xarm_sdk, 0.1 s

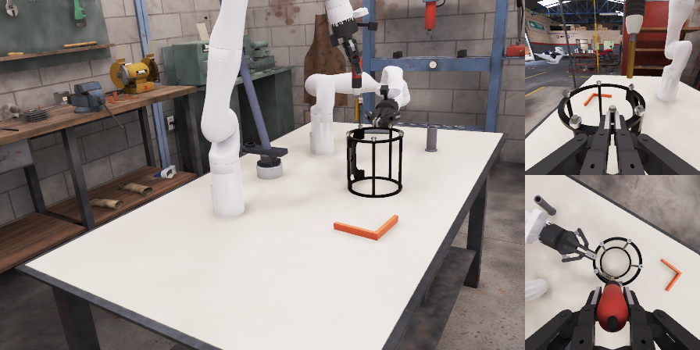R 348 16 404, 24 14 -96, 51 -86 0, 31. L 376 124 203, 7 -99 -14, -100 -7 1, 4. Camera 917 -1345 588, -54 77 -34, 83 55 -8
right.set_servo_cartesian([347.9, 16.0, 404.2, 179.9, -16.0, 30.8])
right.set_gripper_position(305)
left.set_servo_cartesian([376.3, 124.4, 203.3, 177.5, -82.1, -83.4])
left.set_gripper_position(37)

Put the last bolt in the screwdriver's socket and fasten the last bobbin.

right.set_servo_cartesian([361.0, 54.6, 409.2, 179.9, -16.0, 32.3])
right.set_gripper_position(13)
left.set_servo_cartesian([376.1, 124.3, 200.0, 177.8, -81.4, -83.8])
left.set_gripper_position(3)
